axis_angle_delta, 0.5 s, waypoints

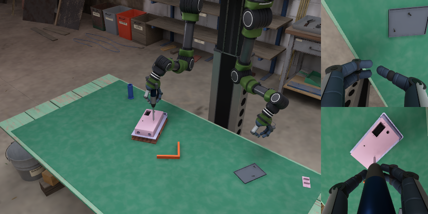R 525 -138 253, 0 -2 -100, -97 25 -1, 26, tips 0 -22 145, 12 21 146, -12 21 146. L 265 440 133, 0 -1 -100, 87 -50 0, 8, tips 0 13 130, 12 -12 131, -12 -12 131. Base. Camera 1633 961 1231, -61 -57 -55, -68 73 -1

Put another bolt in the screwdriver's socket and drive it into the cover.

right position: -0.1 -0.3 -0.9; gripper: 1.1; thumb: 0.0 2.1 -0.9; index: 0.0 -1.6 -0.6; middle: 0.0 -1.7 -0.7
left position: 0.0 0.0 0.0; gripper: 0.9; index: 0.0 0.0 0.0; middle: 0.0 0.0 0.0
base: 0.0 0.0 0.0
